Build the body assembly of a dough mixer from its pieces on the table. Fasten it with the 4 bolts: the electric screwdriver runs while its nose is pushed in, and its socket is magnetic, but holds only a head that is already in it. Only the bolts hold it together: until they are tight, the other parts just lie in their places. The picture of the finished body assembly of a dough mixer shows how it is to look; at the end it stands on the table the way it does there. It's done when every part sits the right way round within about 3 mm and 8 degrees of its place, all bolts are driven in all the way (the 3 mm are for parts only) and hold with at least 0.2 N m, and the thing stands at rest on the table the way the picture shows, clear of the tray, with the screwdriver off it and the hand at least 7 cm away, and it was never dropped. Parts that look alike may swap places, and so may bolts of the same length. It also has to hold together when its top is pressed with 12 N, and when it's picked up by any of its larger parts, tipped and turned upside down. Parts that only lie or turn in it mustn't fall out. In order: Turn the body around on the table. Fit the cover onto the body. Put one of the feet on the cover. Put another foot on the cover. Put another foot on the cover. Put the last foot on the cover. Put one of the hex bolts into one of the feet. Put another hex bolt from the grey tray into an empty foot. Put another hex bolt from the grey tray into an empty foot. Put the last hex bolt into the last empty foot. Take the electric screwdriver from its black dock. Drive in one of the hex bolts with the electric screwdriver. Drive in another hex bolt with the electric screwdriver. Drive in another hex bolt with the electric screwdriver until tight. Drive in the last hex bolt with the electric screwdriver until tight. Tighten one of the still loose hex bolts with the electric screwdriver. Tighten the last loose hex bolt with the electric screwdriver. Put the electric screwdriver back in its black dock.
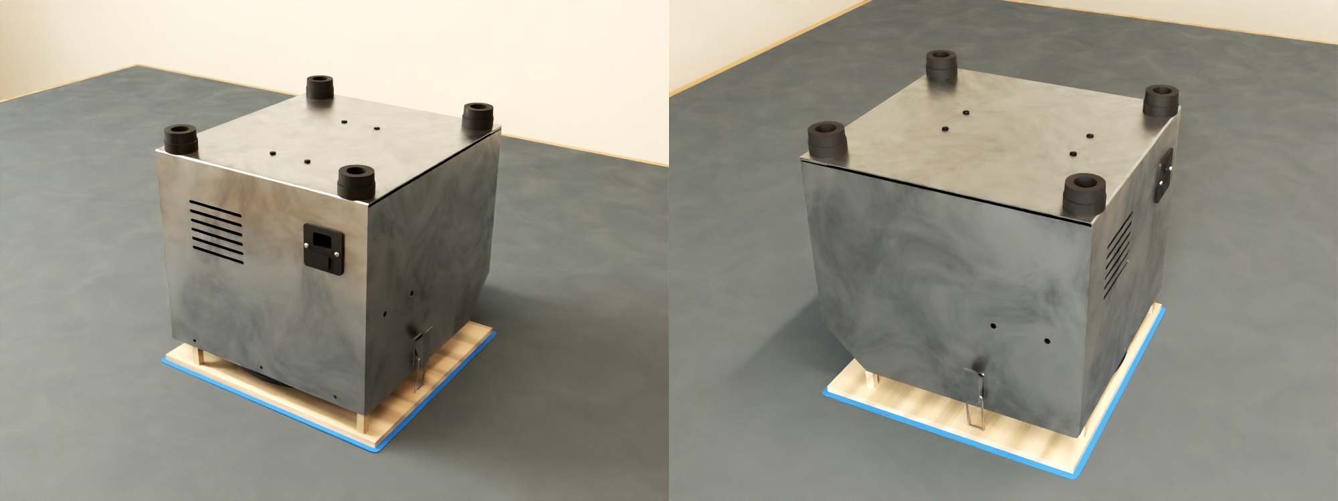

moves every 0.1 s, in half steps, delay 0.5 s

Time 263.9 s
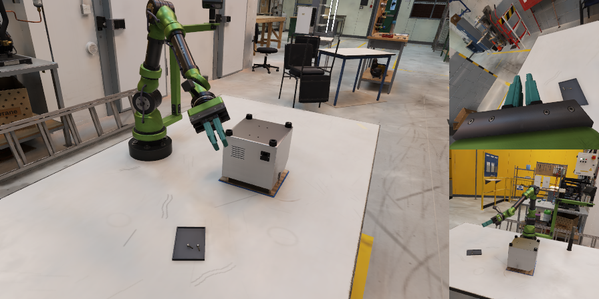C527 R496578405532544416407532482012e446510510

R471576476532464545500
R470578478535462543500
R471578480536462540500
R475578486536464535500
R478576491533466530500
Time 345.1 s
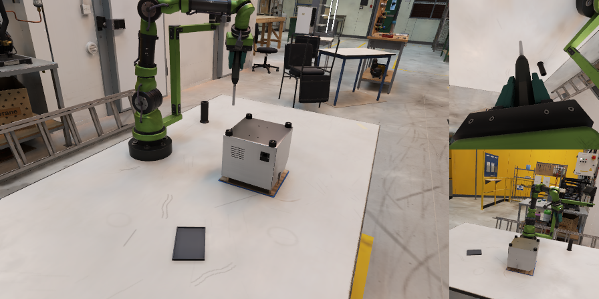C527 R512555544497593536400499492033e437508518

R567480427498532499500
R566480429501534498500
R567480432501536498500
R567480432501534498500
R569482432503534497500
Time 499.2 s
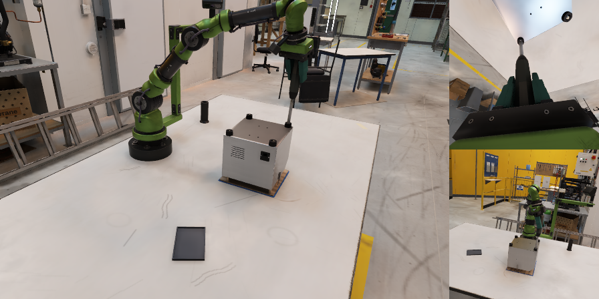C527 R558553494524593527426500567033e473525500

hold
hold
hold
hold
hold
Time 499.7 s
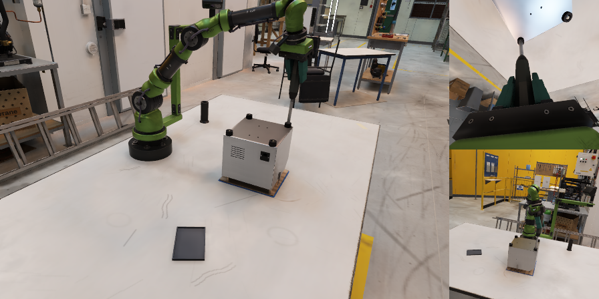C527 R558553493524593526426500567033e473525500

hold
hold
R500510500
hold
hold
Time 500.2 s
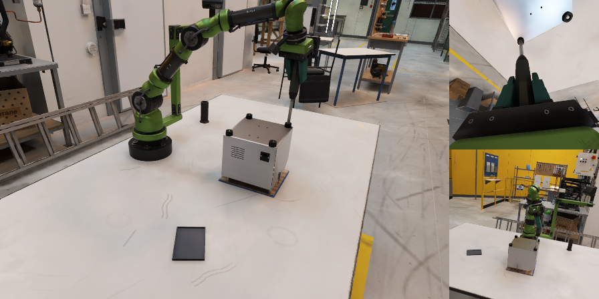C527 R558553493524593526426501567033e473525500

hold
hold
hold
R502506501
R502504501
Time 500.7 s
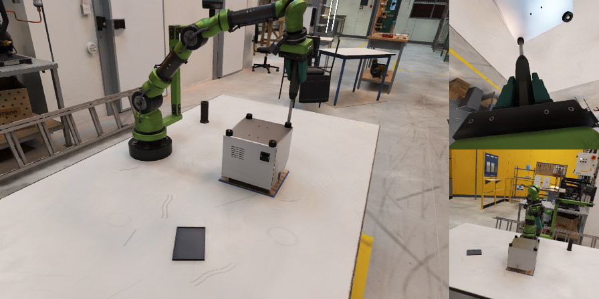C527 R558553494524593526426501567033e473525500

R500502500
R500502500
hold
hold
hold
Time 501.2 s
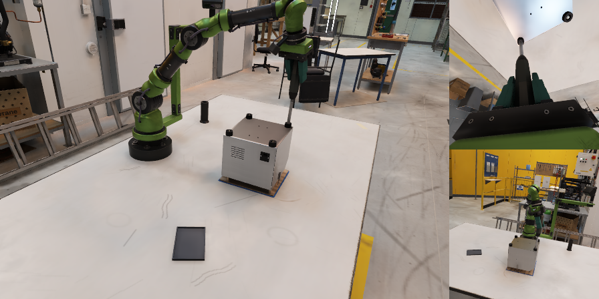C527 R558553494524593526426501567033e473525500

hold
hold
hold
hold
hold
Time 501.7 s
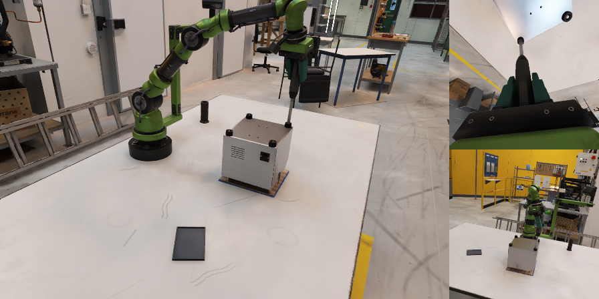C527 R558553494524593526426501567033e474525500

hold
hold
hold
hold
hold
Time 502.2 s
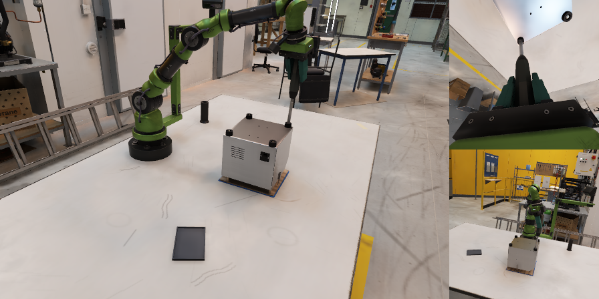C527 R558553494524593526426501567033e474525500

hold
hold
hold
hold
hold
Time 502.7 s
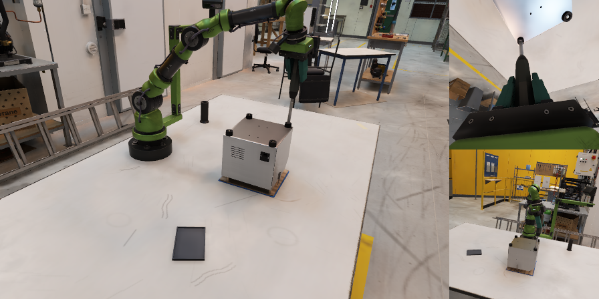C527 R558553494524593526426501567033e474525500

hold
hold
hold
hold
hold
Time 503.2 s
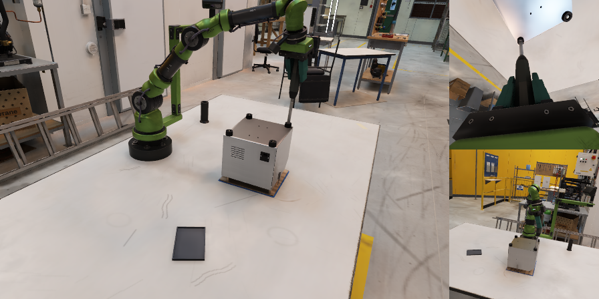C527 R558553494524593526426501567033e474525500

hold
hold
hold
hold
hold
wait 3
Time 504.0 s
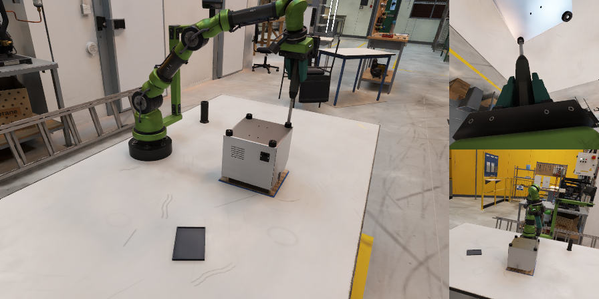C527 R558553494524593526426501567033e474525500

hold
hold
hold
hold
hold
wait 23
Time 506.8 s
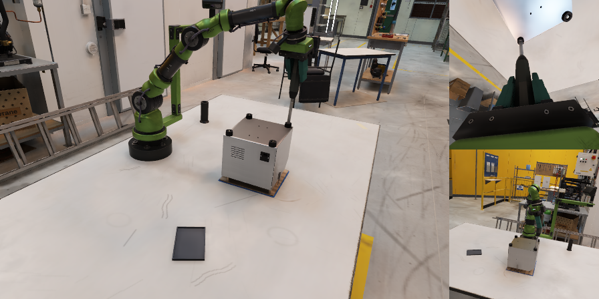C527 R558553494524593526426501567033e474525500

hold
hold
hold
hold
hold
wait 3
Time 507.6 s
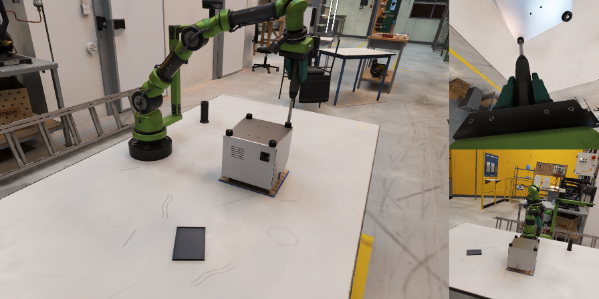C527 R558553494524593526426501567033e474525500

hold
hold
hold
hold
hold
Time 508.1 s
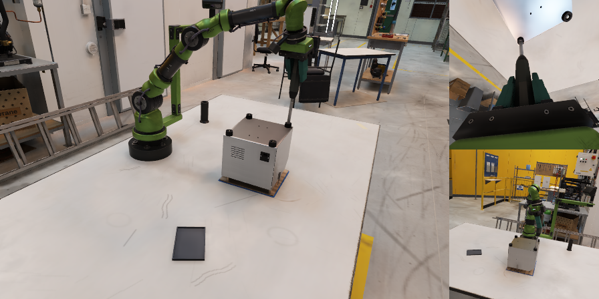C527 R558553494524593526426501567033e474525500

hold
hold
hold
hold
hold
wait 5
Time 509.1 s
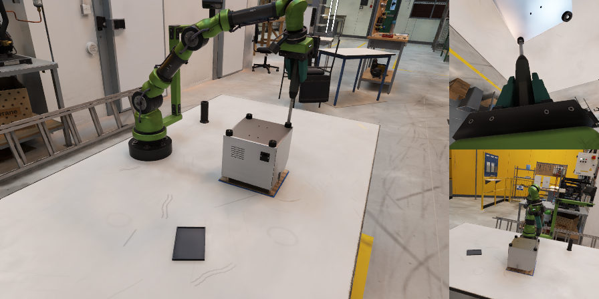C527 R558553494524593526426501567033e474525500

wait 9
R502504501
hold
R501504503
R501504503
hold
hold
hold
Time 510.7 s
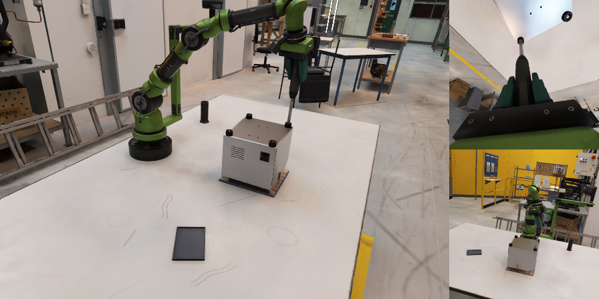C527 R558553494524594526426500567033e474525500

hold
hold
hold
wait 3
R503504503
hold
